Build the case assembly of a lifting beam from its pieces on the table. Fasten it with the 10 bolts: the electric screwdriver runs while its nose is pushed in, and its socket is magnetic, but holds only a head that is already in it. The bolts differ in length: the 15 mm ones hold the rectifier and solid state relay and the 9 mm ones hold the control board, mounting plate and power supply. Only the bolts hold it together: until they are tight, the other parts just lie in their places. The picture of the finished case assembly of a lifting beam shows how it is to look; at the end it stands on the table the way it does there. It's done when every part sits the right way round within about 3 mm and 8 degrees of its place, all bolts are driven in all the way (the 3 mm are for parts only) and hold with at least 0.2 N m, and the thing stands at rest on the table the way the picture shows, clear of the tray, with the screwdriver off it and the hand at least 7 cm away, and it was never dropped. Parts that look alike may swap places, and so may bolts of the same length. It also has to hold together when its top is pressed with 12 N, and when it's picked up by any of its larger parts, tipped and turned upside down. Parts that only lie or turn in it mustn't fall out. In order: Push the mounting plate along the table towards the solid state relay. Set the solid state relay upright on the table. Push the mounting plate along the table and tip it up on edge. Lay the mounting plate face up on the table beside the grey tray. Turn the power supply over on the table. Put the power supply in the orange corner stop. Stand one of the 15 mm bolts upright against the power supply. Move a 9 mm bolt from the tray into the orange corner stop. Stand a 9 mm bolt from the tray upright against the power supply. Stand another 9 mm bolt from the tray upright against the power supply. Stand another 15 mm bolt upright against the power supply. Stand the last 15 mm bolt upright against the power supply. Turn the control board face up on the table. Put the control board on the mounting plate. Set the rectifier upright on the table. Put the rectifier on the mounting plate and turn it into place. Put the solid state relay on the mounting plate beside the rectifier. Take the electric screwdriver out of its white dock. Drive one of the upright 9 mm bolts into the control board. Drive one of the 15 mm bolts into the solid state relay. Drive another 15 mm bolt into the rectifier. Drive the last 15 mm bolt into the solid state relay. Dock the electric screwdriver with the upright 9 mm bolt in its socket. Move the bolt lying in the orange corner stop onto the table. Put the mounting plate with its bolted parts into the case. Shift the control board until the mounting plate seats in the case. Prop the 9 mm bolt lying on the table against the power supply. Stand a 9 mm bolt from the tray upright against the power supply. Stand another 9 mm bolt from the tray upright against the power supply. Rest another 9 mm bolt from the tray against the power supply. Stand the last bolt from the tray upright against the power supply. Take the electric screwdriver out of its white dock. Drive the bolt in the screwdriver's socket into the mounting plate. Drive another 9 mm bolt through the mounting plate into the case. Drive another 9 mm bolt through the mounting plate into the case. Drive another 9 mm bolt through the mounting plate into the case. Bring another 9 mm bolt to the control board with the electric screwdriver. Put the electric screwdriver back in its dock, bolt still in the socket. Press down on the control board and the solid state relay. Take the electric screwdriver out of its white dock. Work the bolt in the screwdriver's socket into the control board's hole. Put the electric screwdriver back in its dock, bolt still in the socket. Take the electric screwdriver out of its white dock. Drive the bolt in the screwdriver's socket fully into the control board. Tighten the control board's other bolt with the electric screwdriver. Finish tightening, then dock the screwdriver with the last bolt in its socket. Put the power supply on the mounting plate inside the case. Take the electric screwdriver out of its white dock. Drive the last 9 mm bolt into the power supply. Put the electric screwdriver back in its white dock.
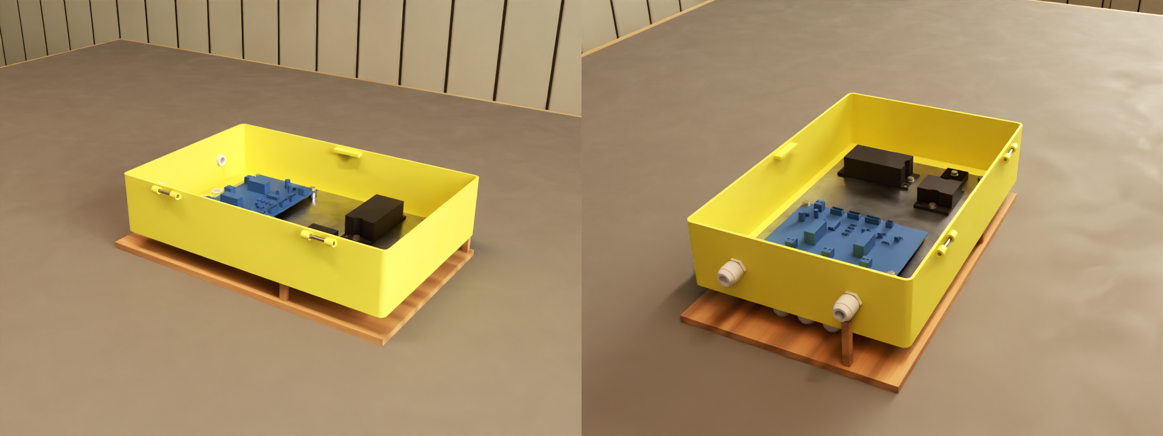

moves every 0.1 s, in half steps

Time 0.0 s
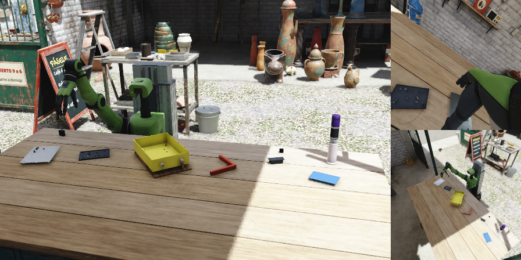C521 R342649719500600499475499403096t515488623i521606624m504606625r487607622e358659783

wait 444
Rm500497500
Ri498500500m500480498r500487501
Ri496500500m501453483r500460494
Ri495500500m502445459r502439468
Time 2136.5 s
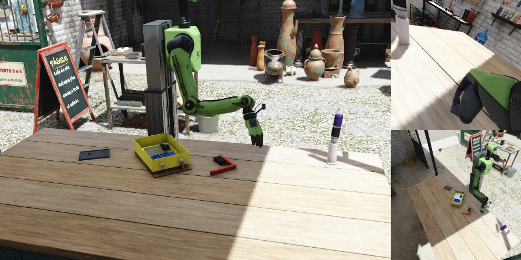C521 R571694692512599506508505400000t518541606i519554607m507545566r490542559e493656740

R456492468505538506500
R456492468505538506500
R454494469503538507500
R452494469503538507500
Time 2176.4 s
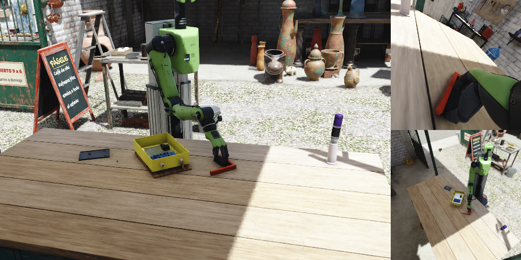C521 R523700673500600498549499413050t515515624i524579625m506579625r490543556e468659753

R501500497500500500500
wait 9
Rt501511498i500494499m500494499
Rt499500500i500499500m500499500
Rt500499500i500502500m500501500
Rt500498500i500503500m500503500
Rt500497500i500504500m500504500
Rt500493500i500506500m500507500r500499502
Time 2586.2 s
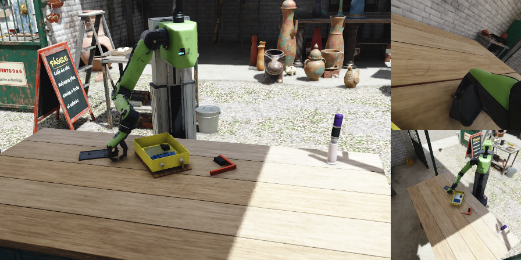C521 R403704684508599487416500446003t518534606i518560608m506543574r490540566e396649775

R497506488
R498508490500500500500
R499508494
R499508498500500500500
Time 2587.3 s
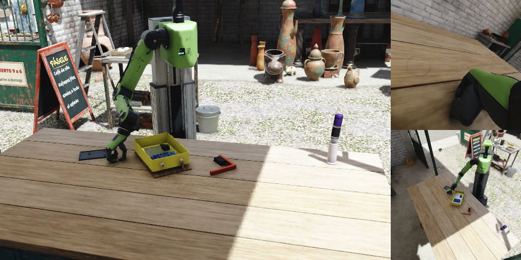C521 R402706682509599487416501445002t518534606i518560607m506543574r490540566e397649774

hold
Rt500503499i500497499m500500499r500500499
Rt501505498i501495498m500500497r500500497
hold
Rt500504499m500500497r500500497
R500504500500500500500i500498500m500500497r500500497
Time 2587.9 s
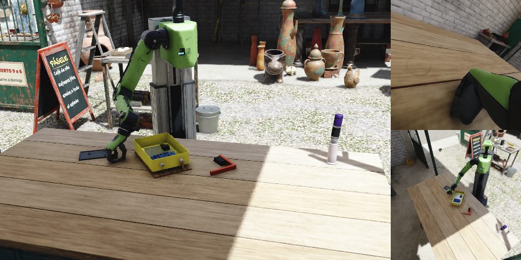C521 R402706682509599487416501445000t518539604i519556605m506543571r490540563e397649774

Rt500502500i500498500m500500497
Rt500502500i500498500m500500497r500500497
R499504503t500502500i500497500m500500497
Rm500500497r500501497
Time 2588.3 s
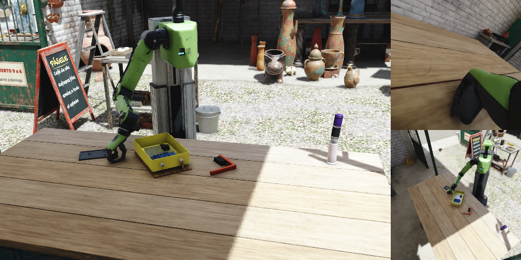C521 R402706682510599487416501445000t518540604i519554605m506543567r490541559e397649774

Rt500503499m500500497
Ri500497499m500501498r500501498
Rm500501498r500501498
R499504503
Rm500501499r499501499
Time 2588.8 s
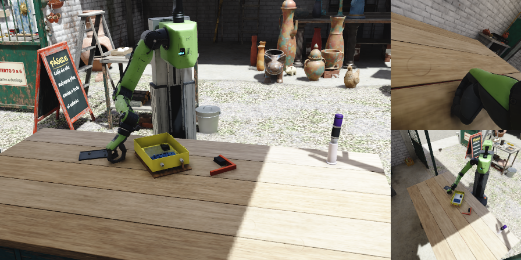C521 R402706682509599487416501445000t518541604i519554606m506545563r490543556e397649774

hold
Rr500501500
R499502503
hold
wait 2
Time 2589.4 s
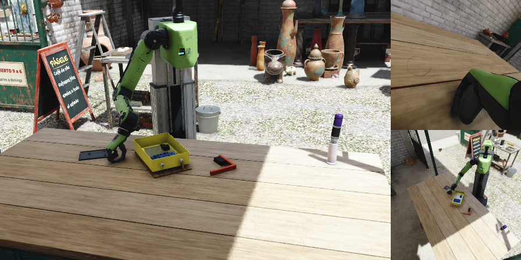C521 R402706682509599487416501445000t518541604i519554606m506545563r490543556e397649774

R498500501
hold
Rt500504499
Ri500496499
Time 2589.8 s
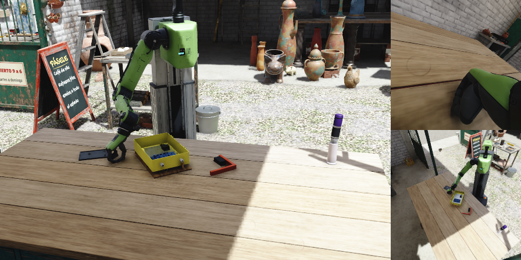C521 R402706682509599487416501445000t518541605i519554606m506545563r490543556e397649774

Ri501496499
R500500500
R501500502t501505498i501495498
hold
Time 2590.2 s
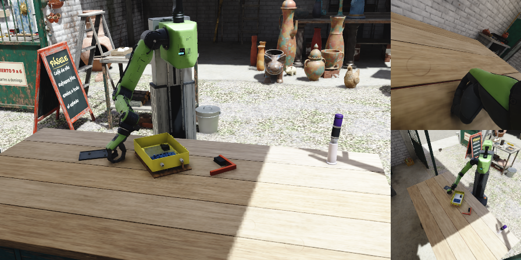C521 R402706682509599487416501445000t518541605i519554607m506545563r490543556e397649774

R500498500
R500496500
R500494500500502500500
R500492500
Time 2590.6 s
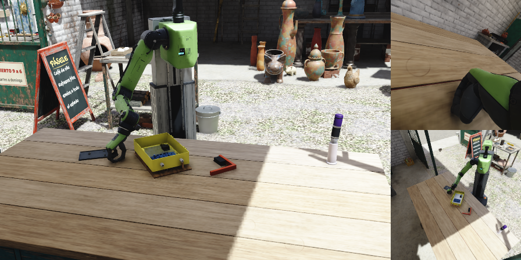C521 R402705682509599487416501446000t518541606i519554607m506545563r490543556e397649774

hold
hold
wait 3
Rt500504497i501496497
R500496500500500500500t500503498
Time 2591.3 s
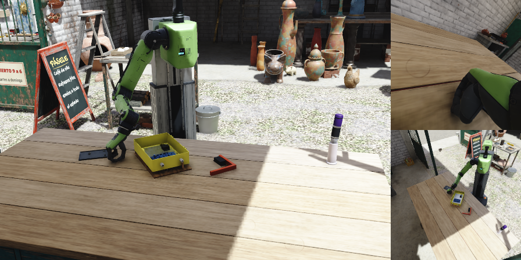C521 R402705682509599487416500446000t518541606i519554607m506545563r490543556e397649774

R500492500i500497498
R500490500t500502499
R501492502500500500500m500500501r500499501
hold
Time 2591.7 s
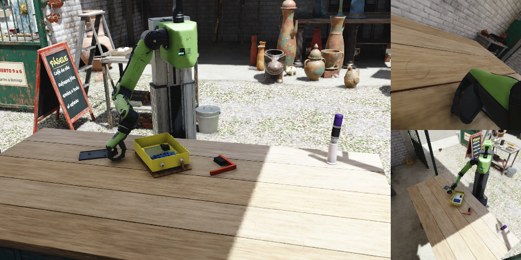C521 R402703682508599487416500446000t518541605i519554607m506545563r490543556e396648774

R500498500500500500500m500499502r500499502
hold
Ri500498498
Ri500498499m500500501
hold
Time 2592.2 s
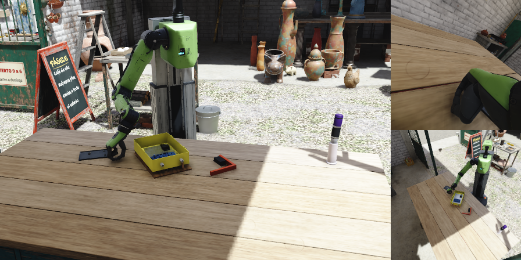C521 R402703682508599487416500446000t518541605i519554607m506544565r490542558e396648774

Rm500500501r500500501
hold
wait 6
R500496500
R500486500501502502500
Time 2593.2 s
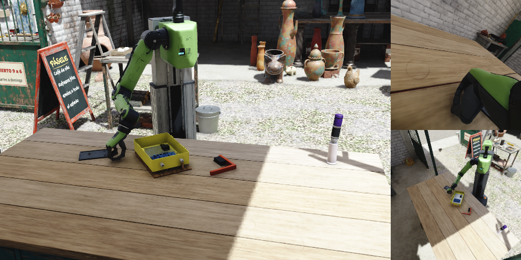C521 R402702682508599487416500446000t518541605i519554607m506544565r490542559e396648774

R498472501499502503500
R498456501498504505500
R494442501498508505500
R486426502496518506500
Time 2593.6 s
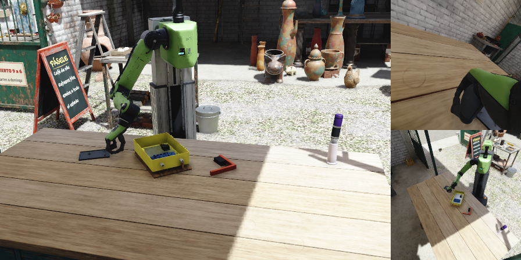C521 R401694682505599485414497449000t518541605i519554607m506544565r490542559e394646773

R478420506494526507500
R472424511494532505500i501497498
R469434515494536505500
R466446516493538503500
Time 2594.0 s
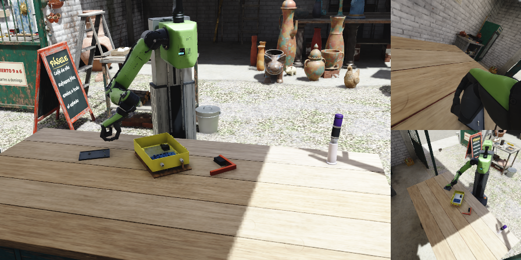C521 R395678684496598480404491472000t518541605i519554607m506544566r490542559e390642769

R467456518490538502500t500501500
R470466521490538502500
R473472522490534502500
R475478523490530502500
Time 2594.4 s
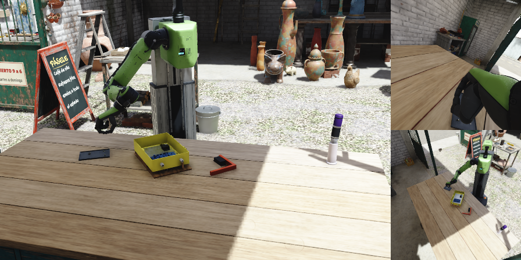C521 R389671688489596475401488498000t518541606i519554607m506544566r490542559e387638767

R481484520493526503500
R485488516493520503500
R490492511495514503500
hold
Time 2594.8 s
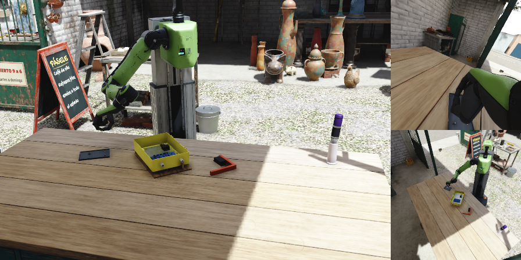C521 R386669691484595472402487512000t518541606i519554607m506544566r490542559e386637768

hold
hold
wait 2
R502500499500500500500 B500500503
R507498497499498498500 B500500510
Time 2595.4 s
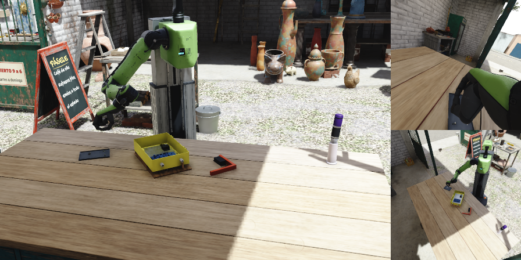C521 R386669691484595472402487512000t518541606i519554607m506544566r490542559e386637767

R516498492500496496500 B500500521
R528496485500492496500 B500500533
R535494481501488493500 B500500543
R538492482501486493500 B500500553
